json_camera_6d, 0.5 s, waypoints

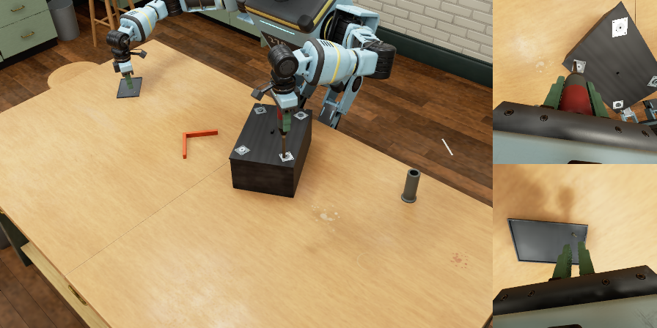R -492 -335 2155, 7 74 66, 36 60 -71, 13. L 111 -121 1506, 6 74 67, -26 -63 73, 36. Base. Camera 1210, -6 -74 -67
{"right": {"position": [-0.492, -0.335, 2.155], "rotation": [0.930, -0.287, 0.230, 0.362, 0.602, -0.712], "gripper": 0.013}, "left": {"position": [0.111, -0.121, 1.506], "rotation": [-0.963, 0.222, -0.155, -0.263, -0.632, 0.729], "gripper": 0.036}, "base": [0.000, 0.000, 0.000]}

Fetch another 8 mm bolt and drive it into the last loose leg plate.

{"right": {"position": [-0.491, -0.330, 2.160], "rotation": [0.929, -0.287, 0.235, 0.366, 0.602, -0.709], "gripper": 0.023}, "left": {"position": [0.111, -0.122, 1.506], "rotation": [-0.962, 0.222, -0.156, -0.264, -0.632, 0.729], "gripper": 0.001}, "base": [0.000, 0.000, 0.000]}
